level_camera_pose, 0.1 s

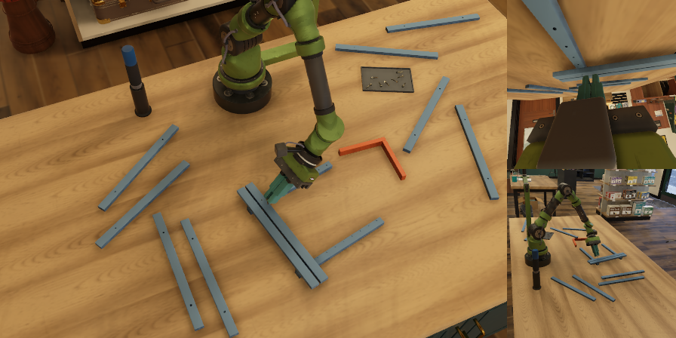R 39 1119 705, -58 73 -36, 55 3 -83, 6. Camera 1171, 0 82 57, 100 1 0
R510780426442573464555503417006

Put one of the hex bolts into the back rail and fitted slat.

R507780429440573467555507417000
